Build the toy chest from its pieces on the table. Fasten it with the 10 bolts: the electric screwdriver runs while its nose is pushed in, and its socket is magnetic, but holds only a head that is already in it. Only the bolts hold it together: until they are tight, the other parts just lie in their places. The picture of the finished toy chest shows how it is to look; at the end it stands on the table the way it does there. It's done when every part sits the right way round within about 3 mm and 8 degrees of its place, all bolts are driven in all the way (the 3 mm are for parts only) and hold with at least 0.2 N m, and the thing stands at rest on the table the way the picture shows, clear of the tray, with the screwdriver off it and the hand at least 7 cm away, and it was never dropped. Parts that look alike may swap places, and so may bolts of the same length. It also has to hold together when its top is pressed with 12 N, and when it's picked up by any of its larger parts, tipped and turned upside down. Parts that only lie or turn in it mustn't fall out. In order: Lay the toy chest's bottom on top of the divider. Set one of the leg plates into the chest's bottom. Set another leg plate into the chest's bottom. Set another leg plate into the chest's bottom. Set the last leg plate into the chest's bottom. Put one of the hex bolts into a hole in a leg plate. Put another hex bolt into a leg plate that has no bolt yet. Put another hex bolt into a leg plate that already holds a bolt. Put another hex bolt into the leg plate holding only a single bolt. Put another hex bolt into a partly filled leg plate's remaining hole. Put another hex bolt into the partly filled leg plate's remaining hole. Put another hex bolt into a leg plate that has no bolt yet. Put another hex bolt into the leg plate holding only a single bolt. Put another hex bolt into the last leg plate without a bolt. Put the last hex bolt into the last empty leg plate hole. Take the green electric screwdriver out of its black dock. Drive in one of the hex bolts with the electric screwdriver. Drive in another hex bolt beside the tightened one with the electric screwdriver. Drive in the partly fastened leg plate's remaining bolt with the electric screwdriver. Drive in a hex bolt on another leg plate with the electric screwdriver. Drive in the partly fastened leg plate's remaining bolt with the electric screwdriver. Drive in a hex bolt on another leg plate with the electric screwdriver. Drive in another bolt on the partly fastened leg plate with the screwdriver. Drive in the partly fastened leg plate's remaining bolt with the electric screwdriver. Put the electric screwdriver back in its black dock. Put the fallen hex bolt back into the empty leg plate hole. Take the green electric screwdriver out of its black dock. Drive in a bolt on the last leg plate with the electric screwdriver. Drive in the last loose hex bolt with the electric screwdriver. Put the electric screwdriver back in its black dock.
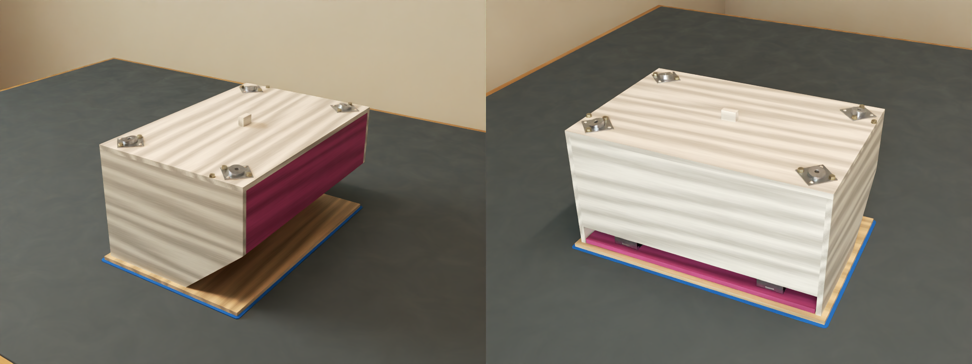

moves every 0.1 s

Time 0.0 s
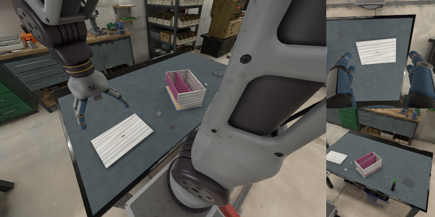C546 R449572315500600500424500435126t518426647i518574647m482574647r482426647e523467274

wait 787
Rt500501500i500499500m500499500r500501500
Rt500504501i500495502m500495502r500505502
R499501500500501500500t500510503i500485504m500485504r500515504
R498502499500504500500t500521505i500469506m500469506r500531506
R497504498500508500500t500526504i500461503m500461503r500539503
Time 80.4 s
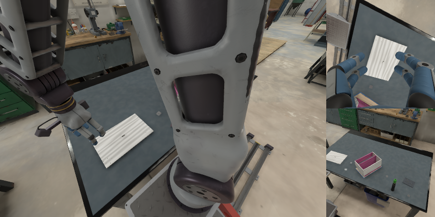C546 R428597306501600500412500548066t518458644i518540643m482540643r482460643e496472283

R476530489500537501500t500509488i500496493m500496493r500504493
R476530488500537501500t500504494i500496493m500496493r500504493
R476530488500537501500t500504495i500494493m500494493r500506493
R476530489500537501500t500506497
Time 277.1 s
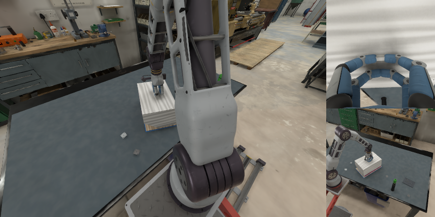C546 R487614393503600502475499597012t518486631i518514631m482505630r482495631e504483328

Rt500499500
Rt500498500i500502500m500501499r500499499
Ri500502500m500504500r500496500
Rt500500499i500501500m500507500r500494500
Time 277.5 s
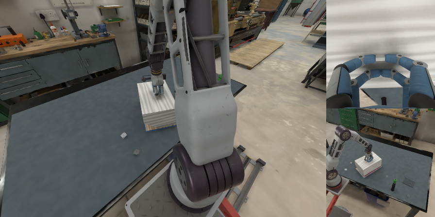C546 R487614393503600502475499597015t518484631i518516631m482508630r482492631e504484328

Rt500501500i500499500m500505500
Rt500498500i500502500m500507500r500493500
R500499501t500496500i500504500m500507500r500493500
hold
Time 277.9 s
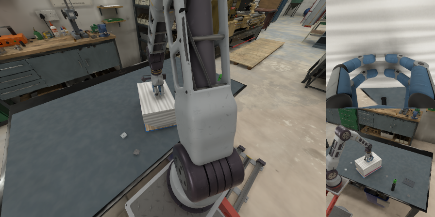C546 R487614393503600502475499597020t518482630i518518631m482516630r482484631e504484328

Rt500499500i500502500
Ri500499500
Ri500499500r500499500
R500498500t500497500i500503500m500504500r500496500
R500495500t500499500i500501500m500501500r500499500
R500491500t500496500i500504500m500504500r500496500
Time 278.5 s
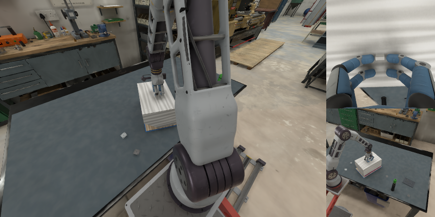C546 R487613393503600502475499597024t518480630i518520631m482520630r482480631e504483328

R500487500
R500485500
R500485500
R500488500
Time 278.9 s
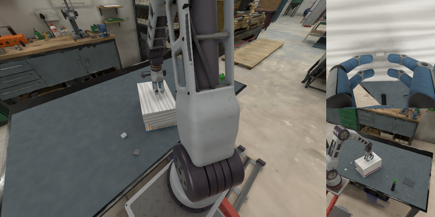C546 R487607393503600502475499597029t518477630i518523631m482522630r482478631e505481325

R500491500
hold
R500499500
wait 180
R501499500500501500500
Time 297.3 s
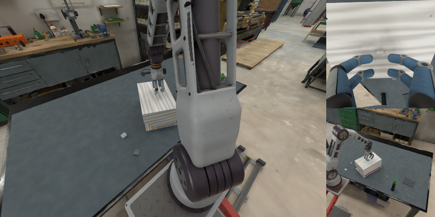C546 R487605393503600502475499597029t518477630i518523631m482523630r482477631e505480323

R502498501500503500500
R507497504500507500500
R513496509499514500500
R522495514499521500500
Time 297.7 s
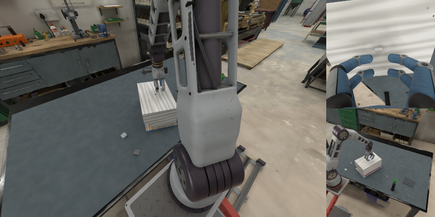C546 R490604395503600501485499599029t518477630i518523631m482523630r482477631e507481324

R530494520499529500500
R538494523499534500500
R542496527499536500500
R544497528499536500500
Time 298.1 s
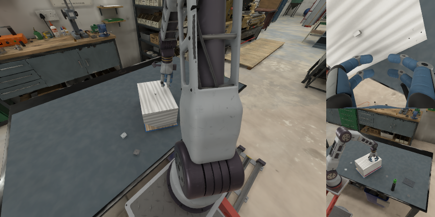C546 R504602403503600498529501596029t518477630i518523631m482523630r482477631e513483329

R544497528500536500500
R545497527500536500500
R545497527499536500500
R546498528499536500500
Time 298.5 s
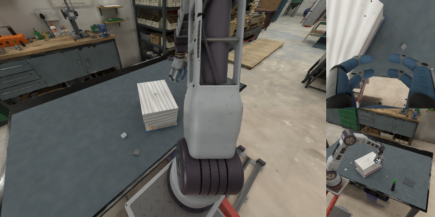C546 R522600415500600496572503570029t518477630i518523631m482523630r482477631e521488337

R545500527499535500500
R543500526499534500500
R540500524499532500500
R534499520500528499500
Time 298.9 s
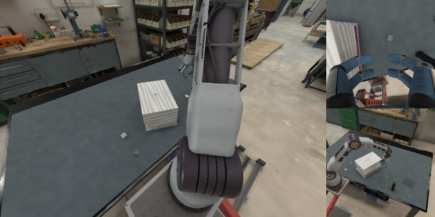C546 R539600425497600494596504529029t518477630i518523631m482523630r482477631e530495345

R525500515500522499500
R516500510500514500500
R509500505500508500500
R504500502
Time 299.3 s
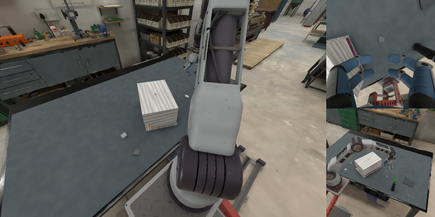C546 R547600430496600495600504506029t518477630i518523631m482523630r482477631e534499348

R501500501
R501500501500500500500
R500500500
hold
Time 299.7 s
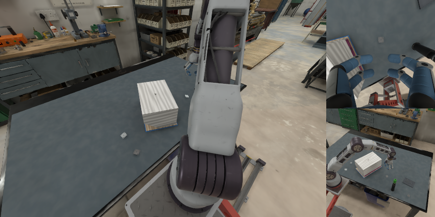C546 R547600430496600495600504505029t518477630i518523631m482523630r482477631e534499348

hold
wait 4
R499502501
R499507502e498507502
R499516502e497514503
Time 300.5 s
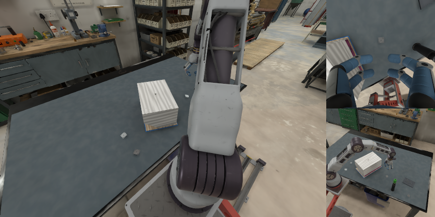C546 R553602437497600495600504506029t518477630i518523631m482523630r482477631e540500356

R499524501e496521503
R500528500e496525502
R500531500e496528502
R501531499e496530501
